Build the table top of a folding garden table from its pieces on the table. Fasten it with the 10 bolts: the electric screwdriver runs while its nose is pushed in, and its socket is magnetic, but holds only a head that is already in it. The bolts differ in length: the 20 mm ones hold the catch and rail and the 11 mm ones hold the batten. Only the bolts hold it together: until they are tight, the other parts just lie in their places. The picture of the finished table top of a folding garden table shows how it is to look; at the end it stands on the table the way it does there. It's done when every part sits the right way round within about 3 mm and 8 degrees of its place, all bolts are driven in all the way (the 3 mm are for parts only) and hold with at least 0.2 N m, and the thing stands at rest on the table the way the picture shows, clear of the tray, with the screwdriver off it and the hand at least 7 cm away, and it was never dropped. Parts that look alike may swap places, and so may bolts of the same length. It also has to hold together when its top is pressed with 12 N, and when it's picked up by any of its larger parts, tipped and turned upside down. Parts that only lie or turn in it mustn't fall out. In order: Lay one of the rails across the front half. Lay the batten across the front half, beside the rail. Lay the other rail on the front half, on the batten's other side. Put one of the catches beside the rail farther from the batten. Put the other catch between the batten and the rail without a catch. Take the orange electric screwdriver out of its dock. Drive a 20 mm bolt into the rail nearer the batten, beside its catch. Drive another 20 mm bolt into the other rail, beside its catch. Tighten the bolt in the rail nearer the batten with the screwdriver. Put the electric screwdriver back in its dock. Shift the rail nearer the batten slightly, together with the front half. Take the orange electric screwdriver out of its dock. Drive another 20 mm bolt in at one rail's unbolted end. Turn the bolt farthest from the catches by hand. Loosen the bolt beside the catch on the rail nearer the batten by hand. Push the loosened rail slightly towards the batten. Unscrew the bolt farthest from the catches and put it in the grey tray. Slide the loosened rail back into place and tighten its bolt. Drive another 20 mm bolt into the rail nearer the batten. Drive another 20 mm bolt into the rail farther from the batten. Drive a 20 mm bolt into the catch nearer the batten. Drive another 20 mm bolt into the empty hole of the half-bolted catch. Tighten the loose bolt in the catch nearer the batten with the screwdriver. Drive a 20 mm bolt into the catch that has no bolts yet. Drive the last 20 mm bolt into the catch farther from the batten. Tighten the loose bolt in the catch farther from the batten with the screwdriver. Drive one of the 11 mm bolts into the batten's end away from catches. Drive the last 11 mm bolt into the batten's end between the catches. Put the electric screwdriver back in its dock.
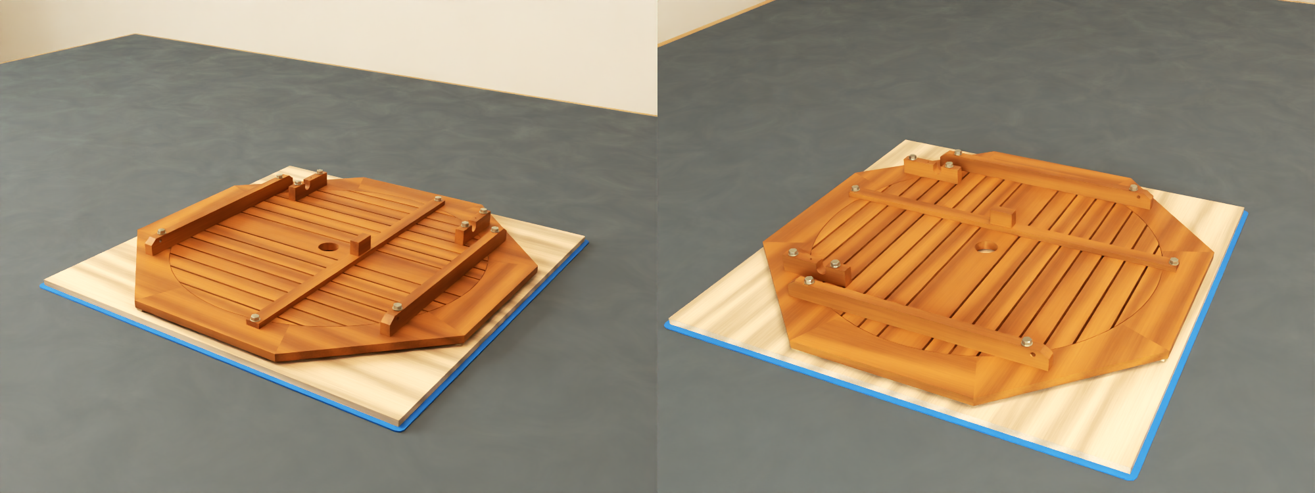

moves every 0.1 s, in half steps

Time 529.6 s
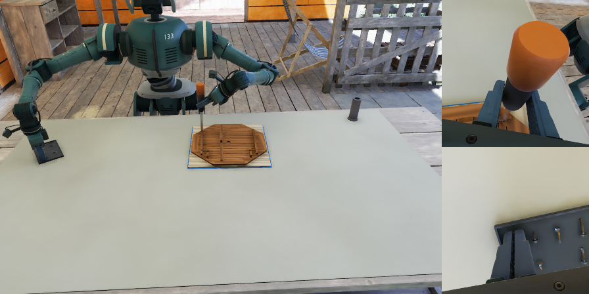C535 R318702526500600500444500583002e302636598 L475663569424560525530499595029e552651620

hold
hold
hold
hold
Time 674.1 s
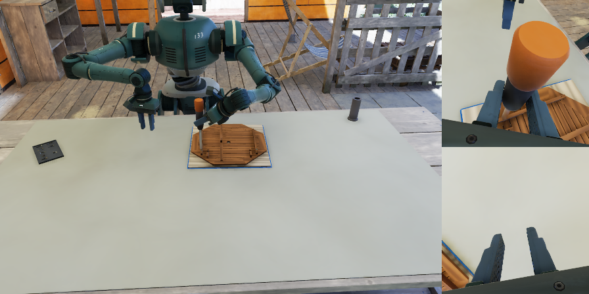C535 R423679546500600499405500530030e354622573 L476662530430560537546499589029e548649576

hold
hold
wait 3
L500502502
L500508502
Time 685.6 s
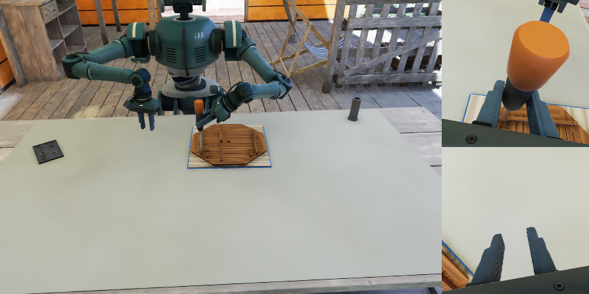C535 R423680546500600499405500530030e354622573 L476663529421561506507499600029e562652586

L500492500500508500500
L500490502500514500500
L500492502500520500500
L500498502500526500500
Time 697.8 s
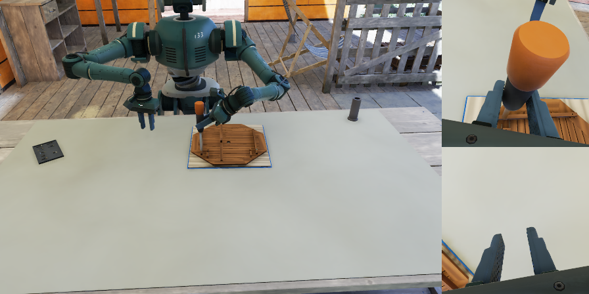C535 R423679546500600499405500530030e354622573 L476665530421560512515499599029e560652585

L498520498502472498500
L500520498502472500500
L500520500500472500500
L498520500502472498500
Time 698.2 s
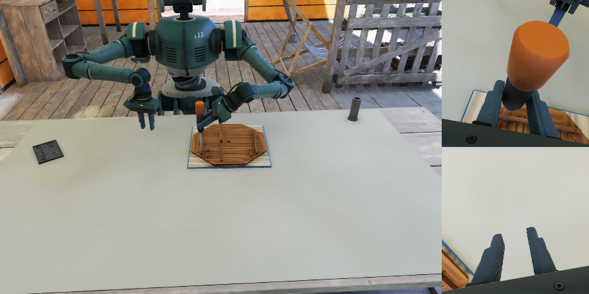C535 R423679546500600499405500530030e354622573 L477665529420560495494500600029e565654590

L498520498502472498500
L498520500502472498500
L498520500502476498500
L498522500502486498500
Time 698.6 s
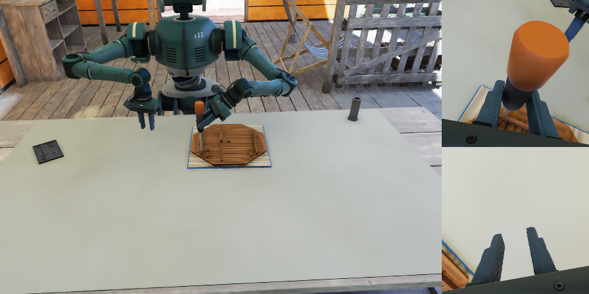C535 R423679546500600499405500530030e354622573 L477665529423560479474500597029e569653594

hold
hold
hold
hold
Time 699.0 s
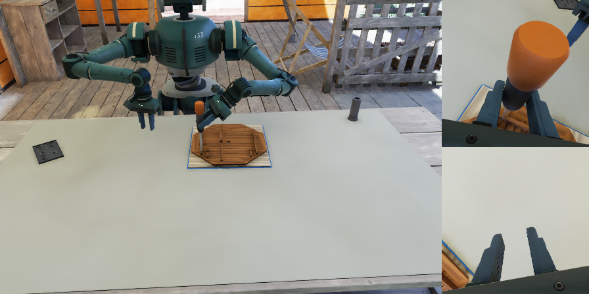C535 R423679546500600499405500530030e354622573 L477665529423560478472500596029e569653594

hold
hold
hold
hold
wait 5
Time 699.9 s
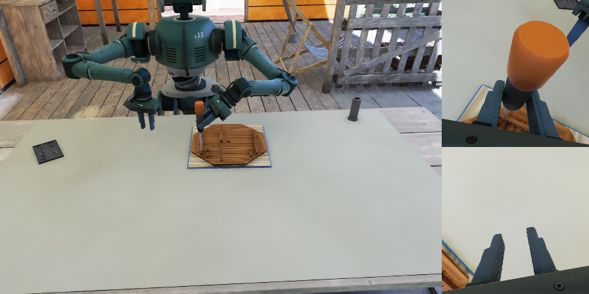C535 R423679546500600499405500530030e354622573 L477665529423560478472500596029e569653594

hold
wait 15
L498522500502496498500
L498522500502486498500
L500520500502476500500
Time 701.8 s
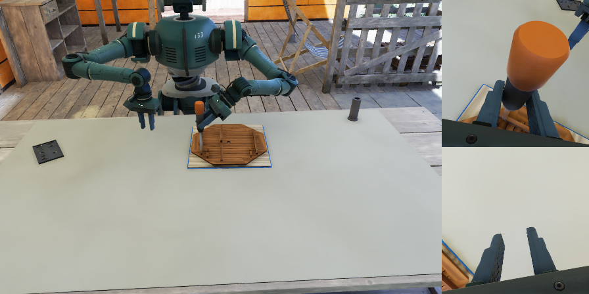C535 R423679546500600499405500530030e354622573 L477665529425560474468500595029e570653595

L500520500502472500500
L498520498504472498500
L498522498504474498500
L498522500504476500500
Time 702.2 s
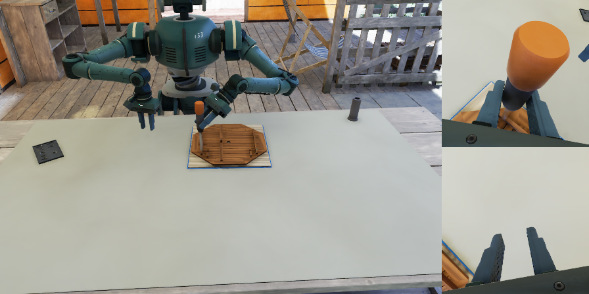C535 R423679546500600499405500530030e354622573 L477665528431560459449500586029e571654597

L498520500
L498520500504496500500
hold
hold
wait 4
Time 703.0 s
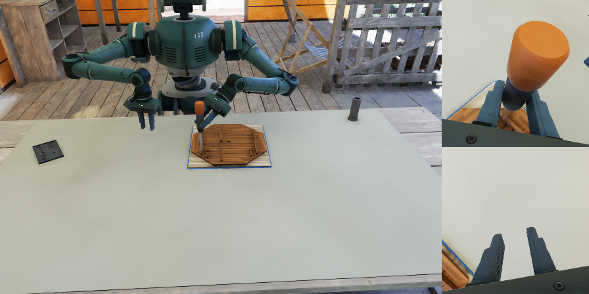C535 R423679546500600499405500530030e354622573 L477665528434560455444499583029e571655598

L498520500504498500500
L498522500504488500500
L498520500504478498500
L498522500502474498500
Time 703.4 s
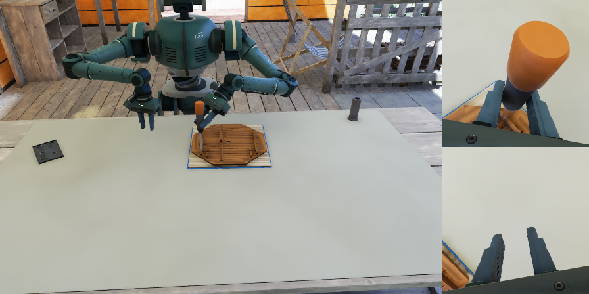C535 R423679546500600499405500530030e354622573 L477665528439560448435500576029e570656598

L498520500504472500500
L500520500504472500500
L498520500504474500500
L498520500504484500500
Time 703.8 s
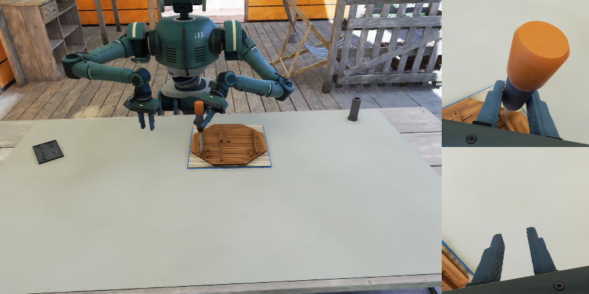C535 R423679546500600499405500530030e354622573 L478665528451560437422500562029e566660597

hold
hold
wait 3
Le483530513
hold
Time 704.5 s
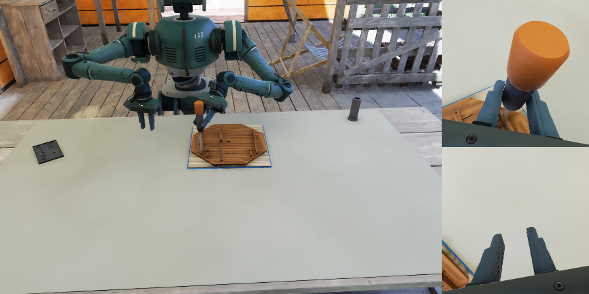C535 R423679546500600499405500530030e354622573 L478665528451560437421500562029e565663598

L498520500
hold
hold
hold
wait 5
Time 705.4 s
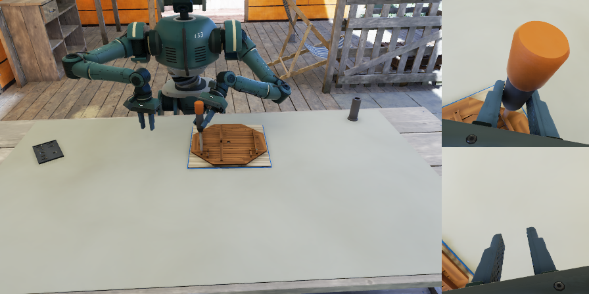C535 R423679546500600499405500530030e354622573 L478665528451560437421500561029e564664598

hold
hold
hold
hold
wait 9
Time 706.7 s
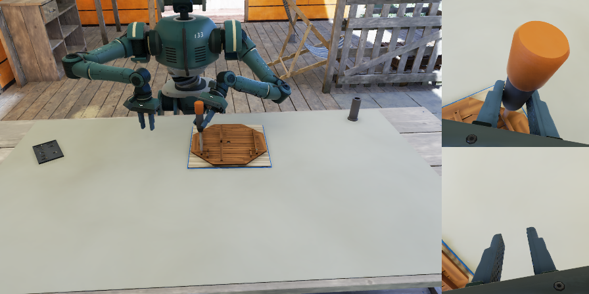C535 R423679546500600499405500530030e354622573 L478665528451560437421500561029e564664598

L498520500504502500500
L498520502504514500500
L498518502506528500500
L498516502506534500500
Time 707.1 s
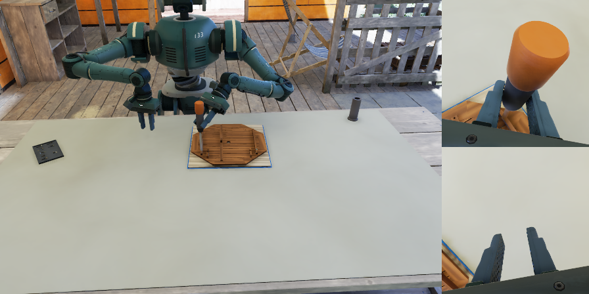C535 R423679546500600499405500530030e354622573 L478665528442560444430500572029e566661599

L496516502504534500500
L496516504504534498500
L498516504504536498500
L498516504504536500500
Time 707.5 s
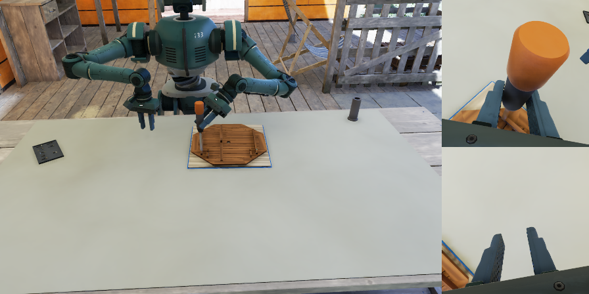C535 R423679546500600499405500530030e354622573 L477665528430560461451499587029e569657598

L500516504502534500500
L498516504502534498500
L498516502502536498500
L500516504502536498500
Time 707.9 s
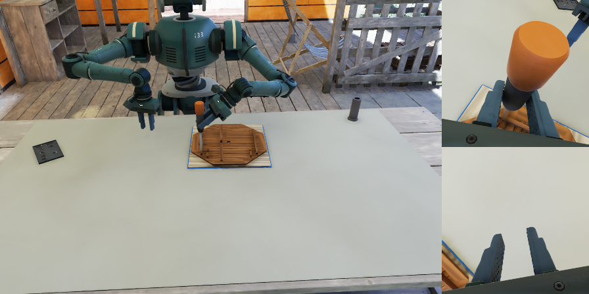C535 R423679546500600499405500530030e354622573 L477665529422560481475499597029e568655595

L500516504502534498500
L500516504502534498500
L500516502502536496500
L500516502502536496500
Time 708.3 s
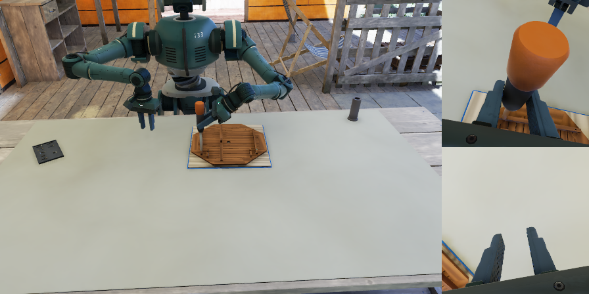C535 R423679546500600499405500530030e354622573 L477665529420560502501499600029e563655589

L502518504500534498500
L502516504500534498500
L502516502500534496500
L502518502500534496500
